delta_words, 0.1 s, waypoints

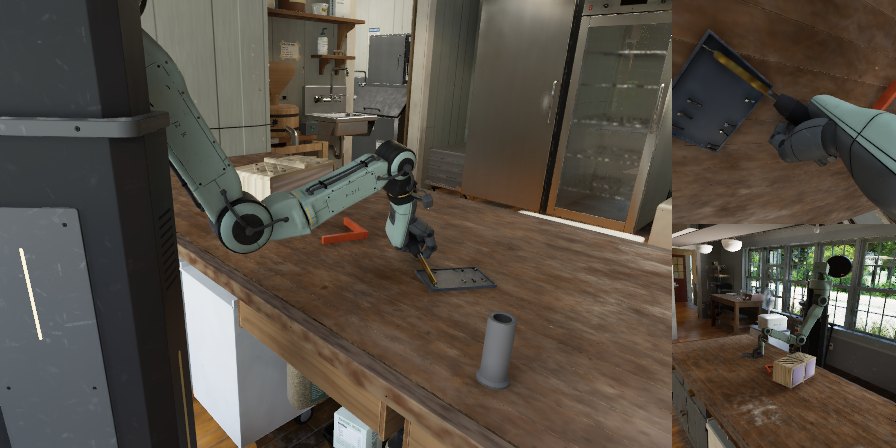R 242 391 1008, 79 49 37, -57 81 13, 0, tips 44 76 123, 27 49 78, 7 48 78, -14 45 71. Base. Camera 425, 1 32 95, 100 -2 0

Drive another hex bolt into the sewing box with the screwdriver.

R up 7 away 4 tipaway 1 cw 1 tipright 3t499503498i501507492m500508494r500508495 B500500500
